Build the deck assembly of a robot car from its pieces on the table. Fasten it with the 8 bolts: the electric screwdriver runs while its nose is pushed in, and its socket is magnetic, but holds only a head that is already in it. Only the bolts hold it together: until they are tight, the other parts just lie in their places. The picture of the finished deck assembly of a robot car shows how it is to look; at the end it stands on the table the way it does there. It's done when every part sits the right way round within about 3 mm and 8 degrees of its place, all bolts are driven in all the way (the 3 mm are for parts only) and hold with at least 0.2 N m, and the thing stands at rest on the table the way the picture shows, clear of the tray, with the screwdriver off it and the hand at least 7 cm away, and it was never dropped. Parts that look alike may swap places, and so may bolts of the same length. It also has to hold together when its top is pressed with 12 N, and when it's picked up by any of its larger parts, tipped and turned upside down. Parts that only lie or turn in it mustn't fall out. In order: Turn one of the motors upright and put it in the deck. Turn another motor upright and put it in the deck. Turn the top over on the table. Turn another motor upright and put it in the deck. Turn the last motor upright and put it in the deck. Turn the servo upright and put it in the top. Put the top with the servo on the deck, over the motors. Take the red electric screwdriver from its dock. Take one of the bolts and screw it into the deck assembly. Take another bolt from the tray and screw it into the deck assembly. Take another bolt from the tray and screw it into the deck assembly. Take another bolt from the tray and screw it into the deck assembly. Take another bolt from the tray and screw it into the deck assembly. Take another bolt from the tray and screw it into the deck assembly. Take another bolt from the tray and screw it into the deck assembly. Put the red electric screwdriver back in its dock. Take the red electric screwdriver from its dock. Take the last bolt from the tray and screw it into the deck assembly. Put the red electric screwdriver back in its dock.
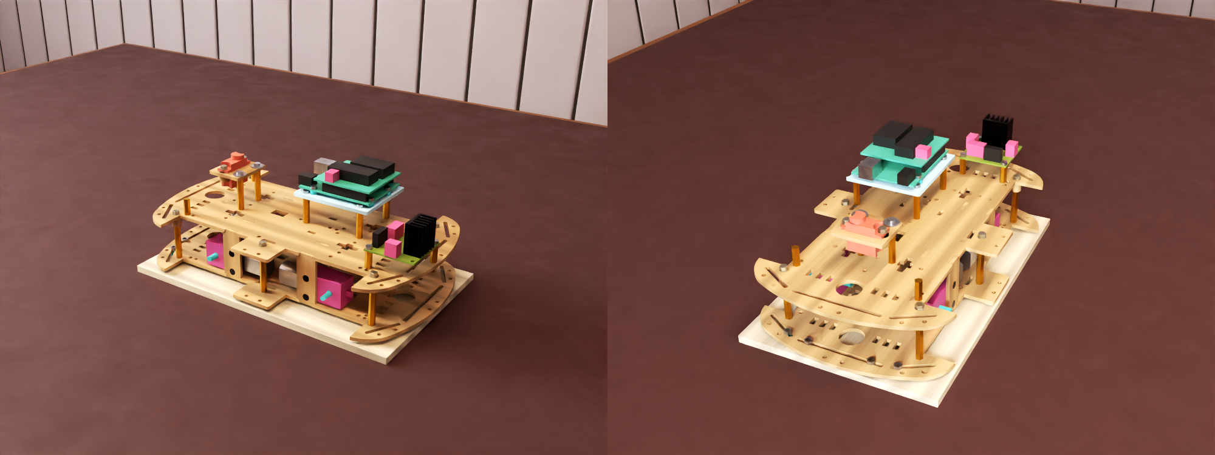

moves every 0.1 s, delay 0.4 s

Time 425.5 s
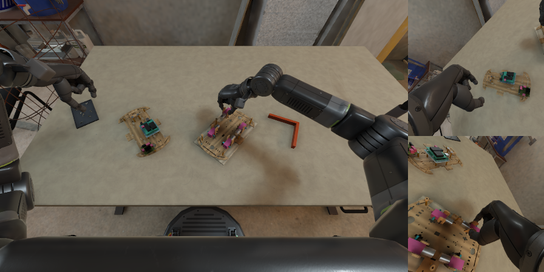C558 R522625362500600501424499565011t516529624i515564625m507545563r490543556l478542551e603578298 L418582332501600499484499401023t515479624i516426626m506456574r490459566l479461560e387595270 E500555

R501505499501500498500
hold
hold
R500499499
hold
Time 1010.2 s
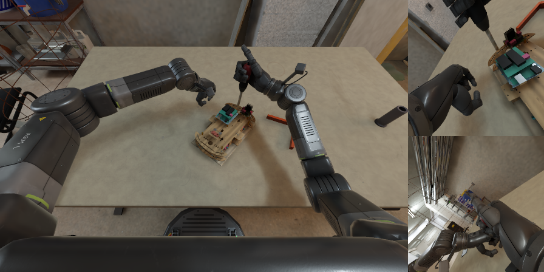C558 R522585372401492491492491599000t566594579i522534572m505529563r489528563l470556580e585614278 L502627374500600499436499423004t517467606i519439608m507456574r490460566l479461559e422571311 E500555

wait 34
R499502500
R498507501
R497507501501499500500
hold
R499499499
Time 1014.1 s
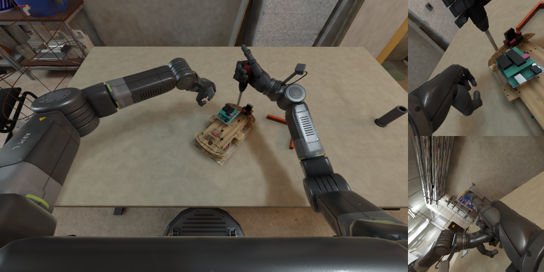C558 R522585372401491491492490599000t567594579i522534572m505529563r489528563l470556580e585614278 L502627374500600499436499423004t517467606i519439608m507456574r490460566l479461559e422571311 E500555

R500498498500500499500
hold
hold
hold
hold
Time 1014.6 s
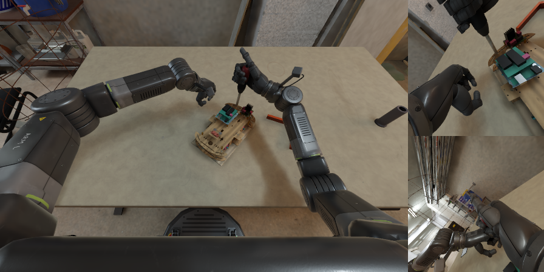C558 R522587373401491490491490599000t566594579i522534572m505529563r489528563l470556580e583614278 L502627374500600499436499423004t517467606i519439608m507456574r490460566l479461559e422571311 E500555

R499501499
R499503499
R498506499
R498507499
hold
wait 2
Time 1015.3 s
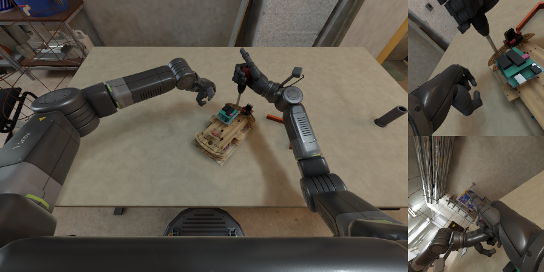C558 R522588373401491490491490599000t567594579i522534572m505529563r489528563l470556580e583614278 L502627374500600499436499423004t517467606i519439608m507456574r490460566l479461559e422571311 E500555

hold
hold
hold
hold
R500503499
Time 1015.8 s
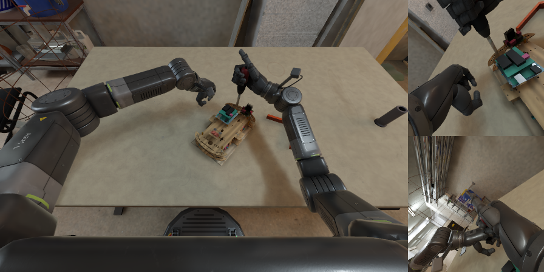C558 R521589373401492490491490599000t567594579i522534572m505529563r489528563l470556580e583615278 L502627374500600499436499423004t517467606i519439608m507456574r490460566l479461559e422571312 E500555

hold
hold
hold
hold
hold
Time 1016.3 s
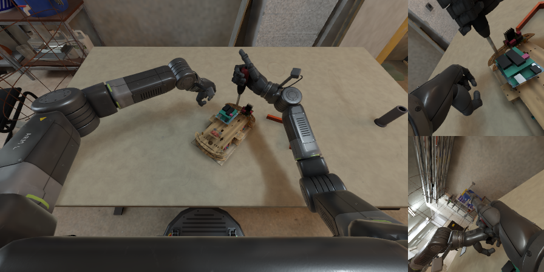C558 R521589373401492490491490599000t567594579i522534572m505529563r489528563l470556580e583615278 L502627374500600499436499423004t517467606i519439608m507456574r490460566l479461559e422571312 E500555

Re483506498
R500502499
R499499499
R500494499
R500486499
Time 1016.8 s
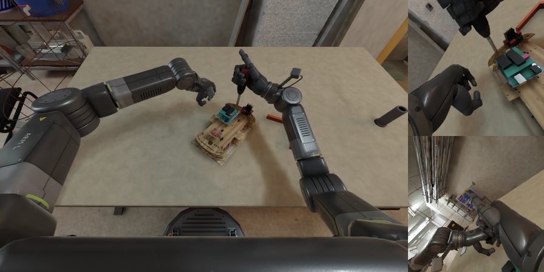C558 R521589373401492490491490599000t567594579i522534572m505529563r489528563l470556580e583615278 L502627374500600499436499423004t517467606i519439608m507456574r490460566l479461559e422571312 E500555

R499480499
R499484498 L499498499
hold
hold
hold
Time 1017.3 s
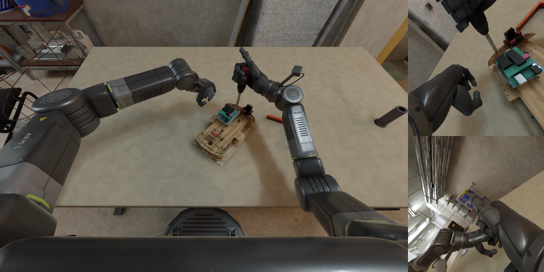C558 R521586373401491490491490599000t566594579i522534572m505529563r489528563l470556580e580616278 L502628374500600499436499423004t517467606i519439608m507456574r490460566l479461559e422571311 E500555

hold
hold
R499498499
hold
hold
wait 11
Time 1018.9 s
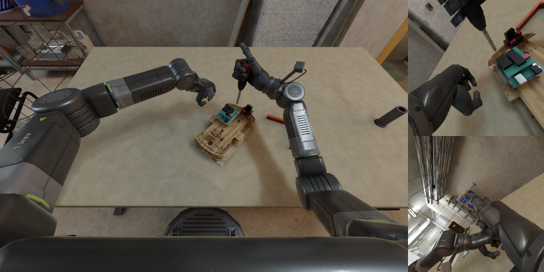C558 R521583373401491490491490599000t566594579i522534572m505529562r489528563l470556580e580615279 L502628374500600499436499423004t517467606i519439608m507456574r490460566l479461559e422571311 E500555

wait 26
L499499498
R498488497 L490499492501502500500
R496474495 L478499484501505500500
R490461490 L466499476500508500500
R483456484 L458499470500511499500
R475461476 L454499467500512500500
R468469469 L454499466499512500500
R464482464 L455499466499512500500
R462491462 L456500468499512500500
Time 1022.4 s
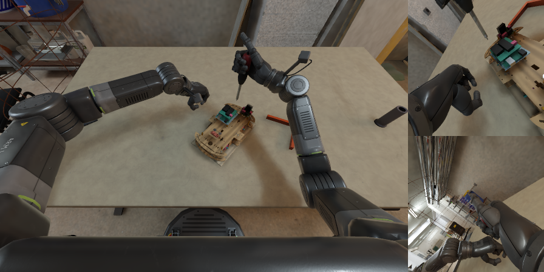C558 R519573370401491490491490599000t566594579i522534572m505529562r489528563l470556580e582613280 L492628367500600500430500428004t517467606i519439608m507456574r490460566l479461559e413572308 E500555

R461497462 L463500473500511500500e469492474
R461498462500500500500 L472500480500508500500
R462498462 L484499489499505500500
R463499462 L494499495499502500500
R470512468
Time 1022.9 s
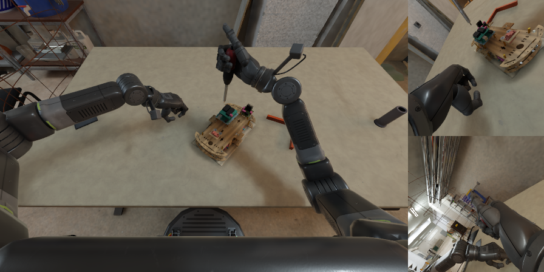C558 R502562354401491490491490599000t566594579i522534572m505529562r489528563l470556580e585614278 L470628351500600500417500444004t517467606i519439608m507456574r490460566l479461559e390570293 E500555

R479528476
R489540486
R497541494
R501535499
R502527500
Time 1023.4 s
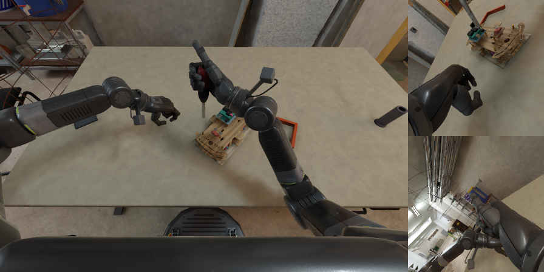C558 R484565337401491491492490599000t566594579i522534572m505529562r489528563l470556580e574622270 L464628347500600500414500449004t517467606i519439608m507456574r490460566l479461559e384568287 E500555

R501515500
R501505499
hold
hold
hold
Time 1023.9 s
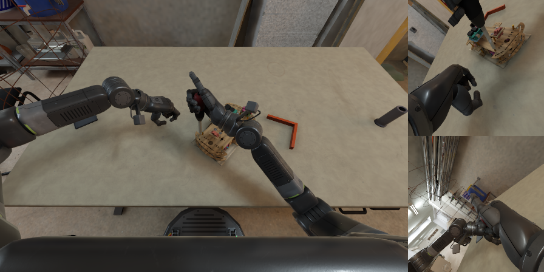C558 R482583334401491490491490599000t566594579i522534572m505529562r489528563l470556580e579624262 L464628347500600500414500449004t517467606i519439608m507456574r490460566l479461559e384568287 E500555

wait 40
R500500500
R500501500
R500502500
R500502500
hold
R500500499
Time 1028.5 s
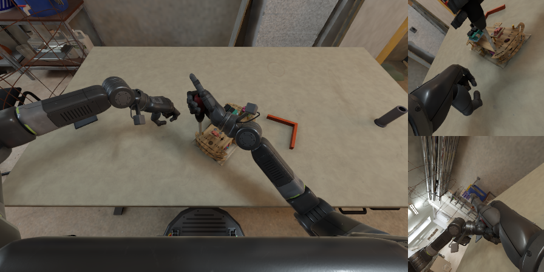C558 R482584334401491490491490599000t566594579i522534572m505529562r489528563l470556580e580623262 L464628347500600500414500449004t517467606i519439608m507456574r490460566l479461559e384568287 E500555

hold
hold
R501499499
hold
hold
hold
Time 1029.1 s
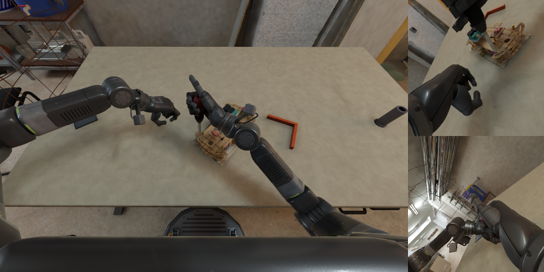C558 R482585335401491490491490599000t566594579i522534572m505529562r489528563l470556580e581623262 L464628347500600500414500449004t517467606i519439608m507456574r490460566l479461559e384568287 E500555

R501499499
R501500499
R502501499
R502501499
R501501499
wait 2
R502500500
R503499500
R502498500
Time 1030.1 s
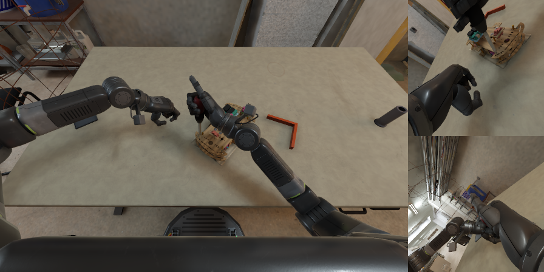C558 R482586335401491490491490599000t566594579i522534572m505529562r489528563l470556580e581623262 L464628347500600500414500449004t517467606i519439608m507456574r490460566l479461559e384568288 E500555

R500497500
hold
R499499499
R499499498
R499500497
R501499497r499502497
